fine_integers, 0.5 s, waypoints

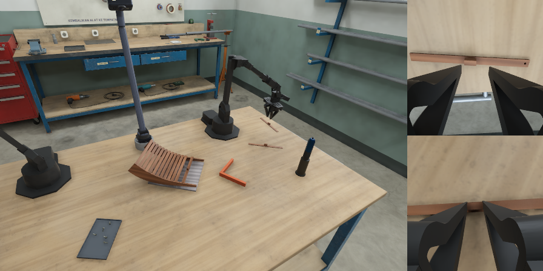R 194 -734 22, -26 47 -85, 87 48 0, 17. L 122 790 58, 0 1 -100, -99 14 0, 32. Camera 1048 -253 751, -72 43 -54, 49 87 4
19403,-73412,2236,-13350,-22643,-3834,1684,12226,79021,5780,-20587,23688,82,3151

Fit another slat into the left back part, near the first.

21362,-70923,6599,-11082,-24480,-4676,697,12266,79043,5839,-20579,23672,113,3225
